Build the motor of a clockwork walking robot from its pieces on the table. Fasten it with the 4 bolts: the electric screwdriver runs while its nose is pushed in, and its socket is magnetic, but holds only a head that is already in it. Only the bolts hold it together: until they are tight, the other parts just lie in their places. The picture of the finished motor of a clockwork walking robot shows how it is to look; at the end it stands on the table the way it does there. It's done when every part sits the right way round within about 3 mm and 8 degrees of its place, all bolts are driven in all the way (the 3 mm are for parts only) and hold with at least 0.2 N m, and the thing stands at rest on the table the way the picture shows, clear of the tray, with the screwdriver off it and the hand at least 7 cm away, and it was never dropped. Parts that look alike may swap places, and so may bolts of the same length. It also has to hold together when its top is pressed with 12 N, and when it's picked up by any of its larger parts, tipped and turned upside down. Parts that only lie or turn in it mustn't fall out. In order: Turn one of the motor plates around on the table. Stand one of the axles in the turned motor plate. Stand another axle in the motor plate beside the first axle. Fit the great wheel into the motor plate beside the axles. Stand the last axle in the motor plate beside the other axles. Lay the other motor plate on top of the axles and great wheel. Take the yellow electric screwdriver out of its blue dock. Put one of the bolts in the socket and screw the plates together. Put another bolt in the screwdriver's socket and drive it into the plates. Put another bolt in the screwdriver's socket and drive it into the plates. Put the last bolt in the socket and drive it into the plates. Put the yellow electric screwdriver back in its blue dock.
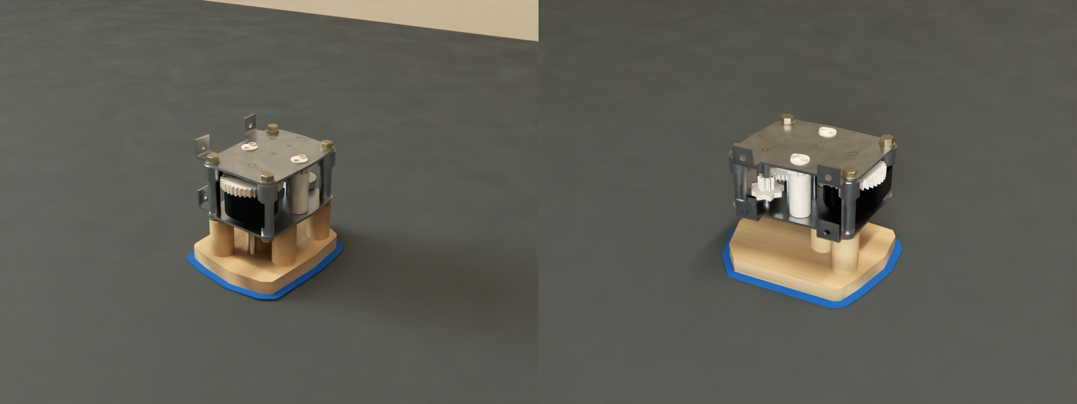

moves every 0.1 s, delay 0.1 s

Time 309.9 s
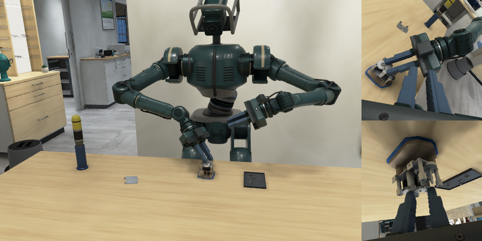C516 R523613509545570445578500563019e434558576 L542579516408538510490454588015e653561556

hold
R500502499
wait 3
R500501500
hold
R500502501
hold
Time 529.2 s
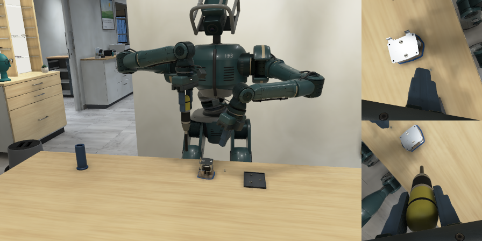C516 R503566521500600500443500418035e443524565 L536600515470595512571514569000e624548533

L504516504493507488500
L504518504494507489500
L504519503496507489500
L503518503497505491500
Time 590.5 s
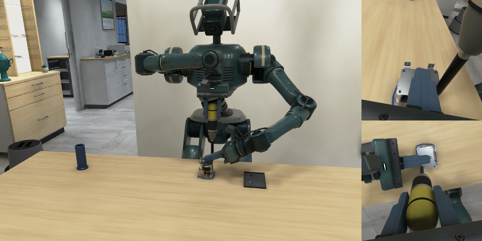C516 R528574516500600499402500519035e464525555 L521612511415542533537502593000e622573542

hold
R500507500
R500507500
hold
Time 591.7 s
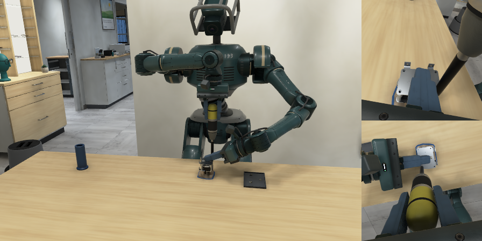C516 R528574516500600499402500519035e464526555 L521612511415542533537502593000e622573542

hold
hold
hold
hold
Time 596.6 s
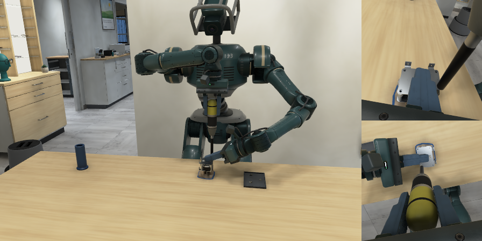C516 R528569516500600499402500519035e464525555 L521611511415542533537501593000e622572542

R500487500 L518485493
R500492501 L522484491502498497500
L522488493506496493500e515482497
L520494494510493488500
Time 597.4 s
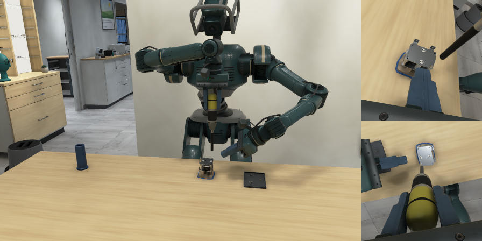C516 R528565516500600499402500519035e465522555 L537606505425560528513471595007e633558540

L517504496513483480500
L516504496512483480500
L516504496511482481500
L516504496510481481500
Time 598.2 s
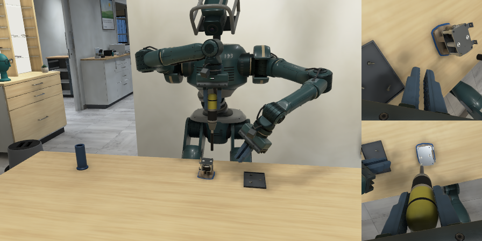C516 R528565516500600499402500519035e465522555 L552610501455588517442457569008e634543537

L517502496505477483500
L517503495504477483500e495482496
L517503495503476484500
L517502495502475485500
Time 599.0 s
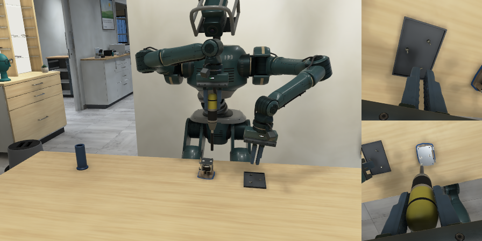C516 R528565516500600499402500519035e465523555 L566612498491600503401491508008e630531534

L510508498498485492500
L506511498498490495500
L504514499499495497500
L502513500
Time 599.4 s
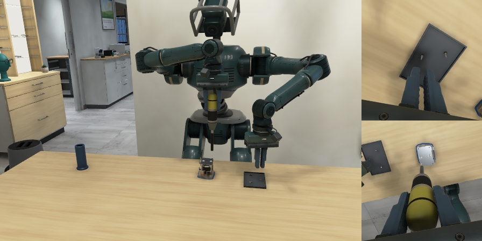C516 R528565516500600499402500519035e465523555 L569616497499600500400499492008e628531534

L500509501
L499505501
L500502500
hold
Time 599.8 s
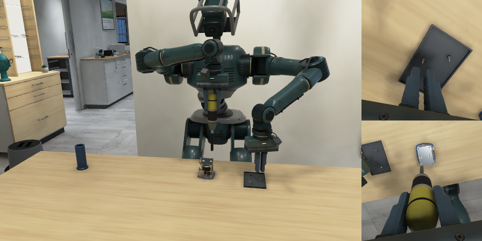C516 R528565516500600499402500519035e465523555 L570619497500600500400500492008e627533533

L500500500
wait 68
L500502500
L500505500
L500508500
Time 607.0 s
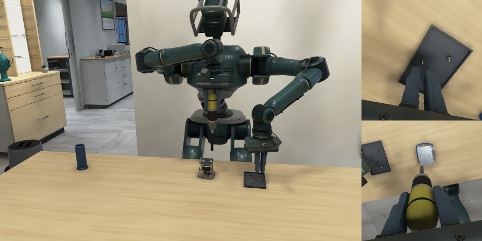C516 R528565516500600499402500519035e465523555 L570620497500600500400500492008e627534533

L500511500
L500512500
L500511500
L500509500
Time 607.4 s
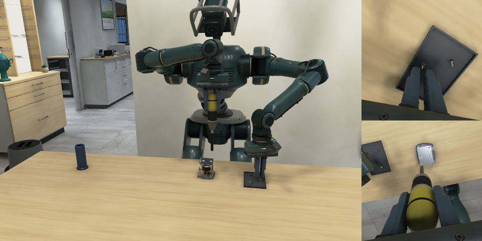C516 R528565516500600499402500519035e465523555 L569625497500600500400500492008e626536533

L500507501
L500505500
hold
L500501500
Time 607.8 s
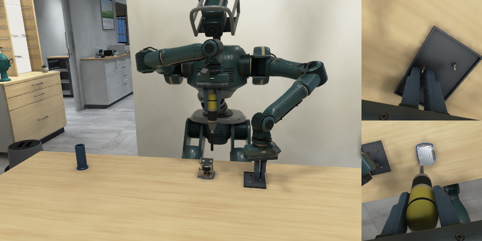C516 R528565516500600499402500519035e465523555 L569627497500600500400500492008e625538533

L500501500500499500497
hold
L499501500500500500500
L499501500500501500497
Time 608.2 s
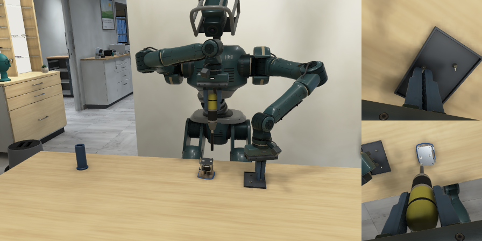C516 R528565516500600499402500519035e465523555 L570627497500600500400500491002e626537533

hold
hold
L499501500500500500505
hold
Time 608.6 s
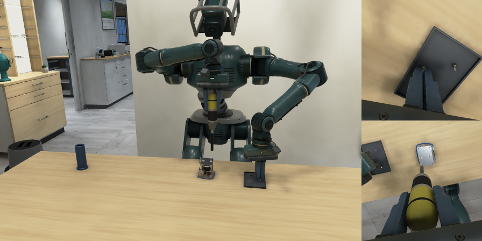C516 R528565516500600499402500519035e465523555 L569627497500600499400500491002e625537533

hold
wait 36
R501499499 L500500501
R503500498500498500500 L500498501
R505500496500496500500 L500495500
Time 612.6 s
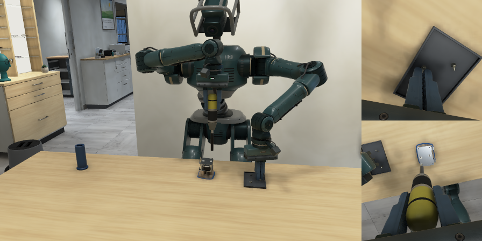C516 R528565516500600499402500519035e465523555 L569627497500600499400500492002e625537533

R509502492500492500500 L500489499500500501500
R513503488500489500500 L499484500500502502500
R516504486500487500500 L498483501502508505500
R517503485500487500500 L496483501503514508500
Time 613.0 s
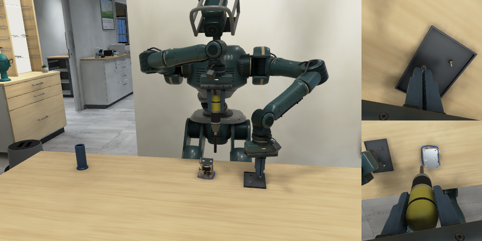C516 R532566512500600500400500506035e472524553 L569622497498600500400498494002e628535534

R516503485500487499500 L493483501502518511500
R515503487499488499500 L492484501502521514500
R511502491499492500500 L492485502501523515500
R507501494500495500500 L492485501500523515500
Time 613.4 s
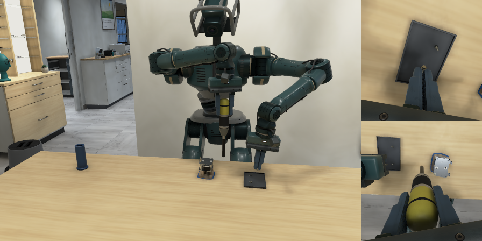C516 R539568506500600499401500488035e481524552 L566615497482598506404481522002e634536536

L492486501499522516500
L492488501498521517500
L492490502497521517500
L492491502496521517500
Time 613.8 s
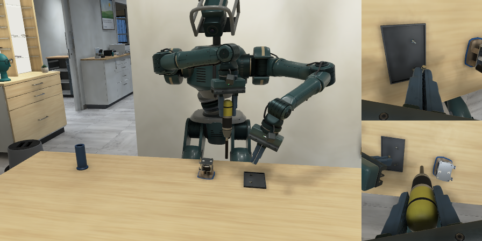C516 R540568505500600500401500485035e482525552 L563610498464593513420463547002e637539538

L492493501495521517500
L492494501494520518500
L493496501492519519500
L493497502491518519500
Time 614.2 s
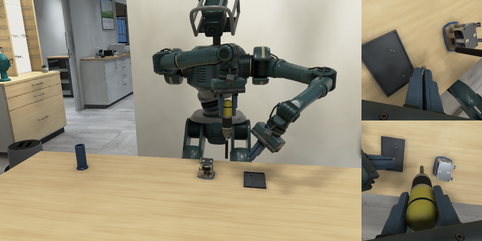C516 R540568505500600500401500485035e482525552 L559607498445581521454449573002e640547540

L493497502491517519500
L493498501490516519500
L493500501489516520500
L493502501488515520500
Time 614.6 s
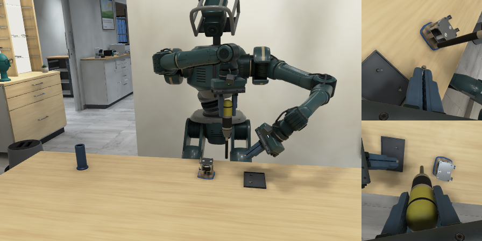C516 R540568505500600500401500485035e482525552 L556606499431568526484451586002e640552542

L493505501487514520500
L493508501487512521500e493519502
L493511501487511521500
L493512501486510520500
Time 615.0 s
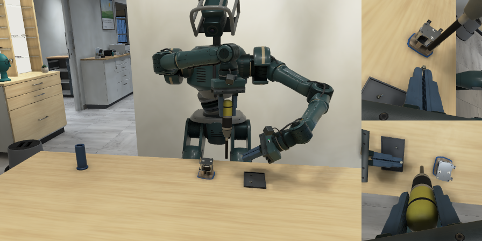C516 R540568505500600500401500485035e482525552 L553608499418548531518470594002e637563543

L492512502486509519500
L490512503488507517500
L486509504491504513500
L483505505493503509500
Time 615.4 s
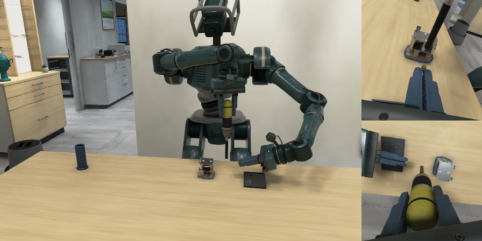C516 R540568505500600500401500485035e482525552 L550613500412532534533492594002e632570544

L481503506
L481501507
L485500507500500500500
L491500504
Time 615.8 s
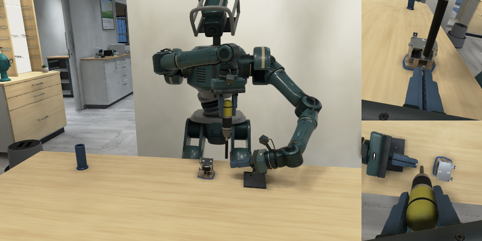C516 R540568505500600500401500485035e482525552 L542614503410527535536501593002e628574544

L496500502
L499499501
hold
hold
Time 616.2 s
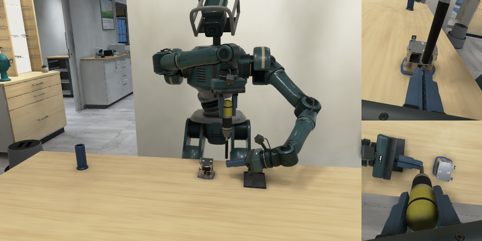C516 R540568505500600500401500485035e482525552 L540614504410527535536501593002e628575545

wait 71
R501500500
R501503501500501500500
R501505501500502500500
R500505501
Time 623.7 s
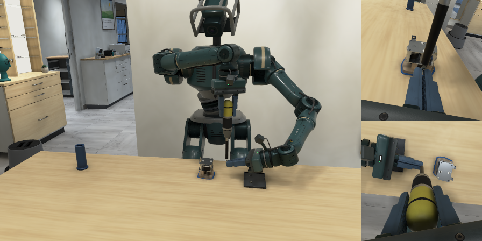C516 R540569505500600500401500486035e482525552 L540614504410527535536501593002e628575545

R500503500500499500500
R500502500500494500500
R500502500500491501500
hold
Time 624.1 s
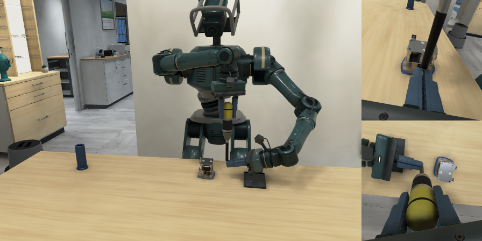C516 R540571505501600500401500483035e482526552 L540614504410527535536501593002e628575545

R500500500500499500500
R499500500500505500500
R499500501500510500500
R499500501500513501500
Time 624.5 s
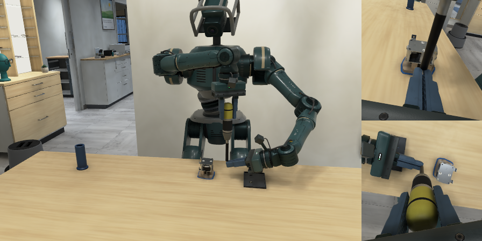C516 R540571505500600500402500481035e482526552 L540614504410527535536501593002e628575545

R500500501500511501500
R500500500500506501500
R500501500500500500500
R500500500500494500500
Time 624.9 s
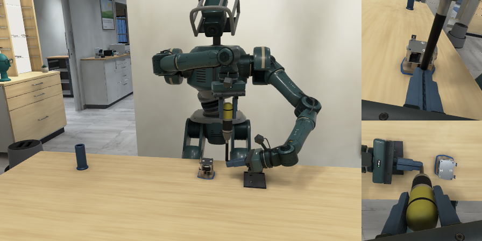C516 R540571505500600499400500495035e482526552 L540614504410527535536501593001e628575545

R500500500500492500500
R500500500500494500500
hold
hold
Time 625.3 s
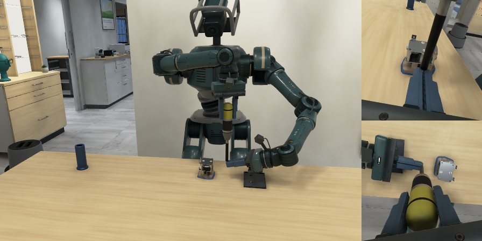C516 R540571505500600500401500487035e482526552 L540614504410527535536501593002e628575545

hold
hold
L500499500500500501500
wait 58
L500499500500500500515
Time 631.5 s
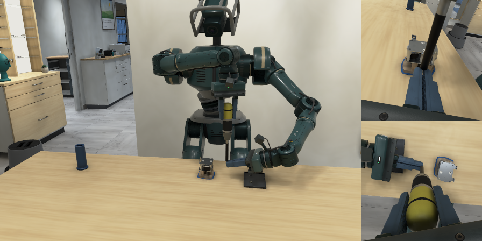C516 R540571505501600500401500487035e482526552 L540614504410527535536501593002e628575545

L500499500500500500506
hold
R501498501 L500500500
R500496501
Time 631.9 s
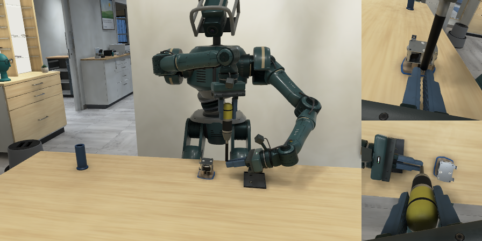C516 R540571505500600500401500487035e482526552 L540614504410527535536501593006e628575545

R499494501500500500500
R496491500
R487491500
R477493501
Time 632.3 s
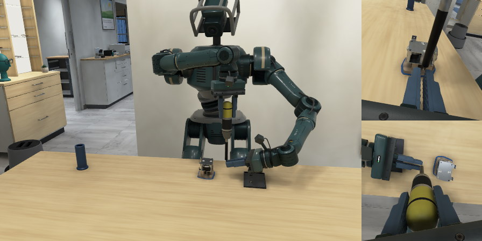C516 R539569505500600500401500487035e481525552 L540614504410527535536501593006e628575545

R469496502 L497498502500500499500
R465498503 L493496503499500498497
R464498503 L487492505498500496500
R466499502 L482489506497500494500
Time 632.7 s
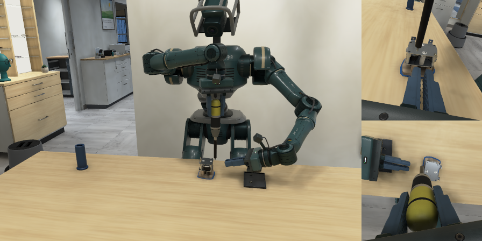C516 R527568506500600499401500487035e470525553 L539613505411528535536501593005e628574544

R476501501 L478487507497500492500
R488505501 L478488507497500493500
R497505500 L480492507498500495500
R499503500 L484498506499500497500
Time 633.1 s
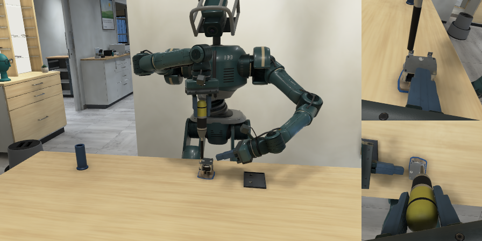C516 R517569507500600500401500487035e461526556 L529608508414539533537502593000e628569541

R500501500 L487503505499500498500
L488507505
R500499500 L489507505
L491507504
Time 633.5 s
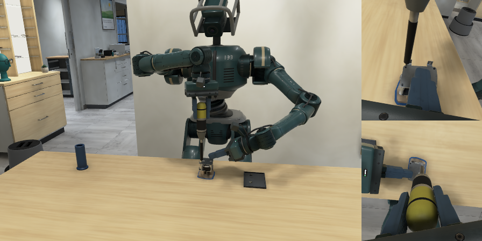C516 R517570507500600500401500487035e461527556 L523609510415542533537502593000e625570540

L494505502
L496504501
hold
L500502501
